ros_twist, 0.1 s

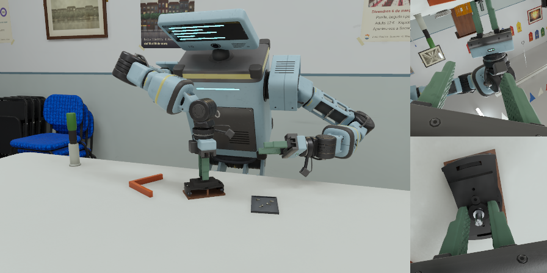R 449 38 64, 0 1 -100, 81 58 0, 24. L 338 212 138, 42 -91 0, 79 36 50, 57. Base. Camera 1408 363 397, -93 -31 -20, -32 95 0

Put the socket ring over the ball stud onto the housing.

right_twist: {linear: {x: -0.002, y: 0.006, z: -0.022}, angular: {x: 0.00, y: 0.00, z: 0.00}}
right_gripper: {position: 0.009}
left_twist: {linear: {x: 0.000, y: 0.000, z: 0.000}, angular: {x: 0.00, y: 0.00, z: 0.00}}
left_gripper: {position: 0.057}
cmd_vel: {linear: {x: 0.000, y: 0.000}, angular: {z: 0.00}}
